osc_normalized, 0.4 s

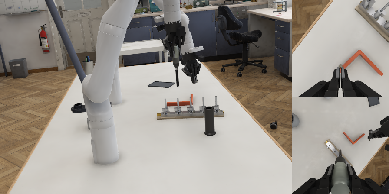R 389 26 313, 2 15 -99, 78 62 12, 32. L 503 243 114, 13 -18 -98, -81 -59 0, 3. Camera 217 -1520 623, 1 95 -31, 99 -4 -10

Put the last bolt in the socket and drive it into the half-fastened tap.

[0.469, 0.104, -0.095, 0.369, -0.047, 0.002, 0.48, 0.088, -0.221, 0.038, -0.120, -0.053, -0.676, 1.00]
